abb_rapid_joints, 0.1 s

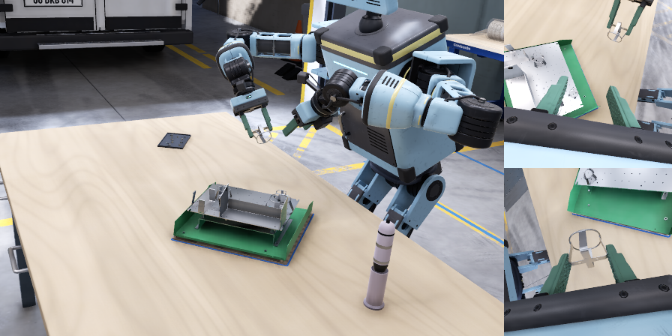R joints 108 53 -92 120 -70 54 -14, 398 -98 957, -12 63 -77, 93 -20 -31, 54. L joints 116 66 -85 121 117 -56 -27, 433 161 1055, 8 -70 -71, -98 -20 8, 60. Torso joints 431. Base. Camera 1234 1380 1546, -44 -81 -39, -89 46 6
T_ROB_R: MoveAbsJ [108.5,53.2,-92.4,120.3,-70.2,53.7,-14.0], vmax, fine, tool0;
T_ROB_R: g_MoveTo 53.9;
T_ROB_L: MoveAbsJ [115.8,65.7,-85.2,121.3,117.3,-56.0,-27.1], vmax, fine, tool0;
T_ROB_L: g_MoveTo 59.9;
Set_torso [430.8];
Set_base [0.0,0.0,0.0];

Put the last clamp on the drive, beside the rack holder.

T_ROB_R: MoveAbsJ [104.5,50.4,-87.7,119.0,-71.5,44.2,-24.5], vmax, fine, tool0;
T_ROB_R: g_MoveTo 47.8;
T_ROB_L: MoveAbsJ [104.9,61.7,-78.5,119.4,120.2,-45.7,-43.9], vmax, fine, tool0;
Set_torso [432.5];
